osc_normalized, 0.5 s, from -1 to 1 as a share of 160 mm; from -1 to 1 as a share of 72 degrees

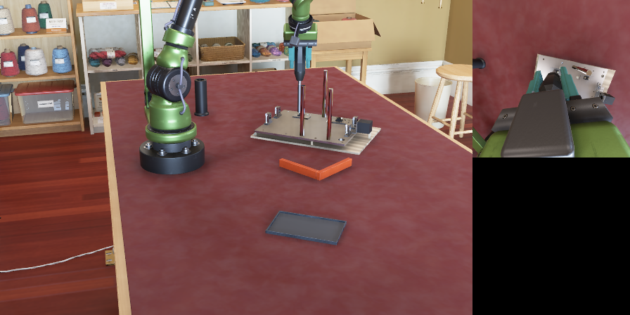R 419 225 190, 13 36 -92, 95 -31 1, 37. Camera -162 -1522 617, 20 91 -37, 98 -22 -1

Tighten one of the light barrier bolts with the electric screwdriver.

[0.000, 0.000, 0.000, 0.000, 0.000, 0.000, 0.57]
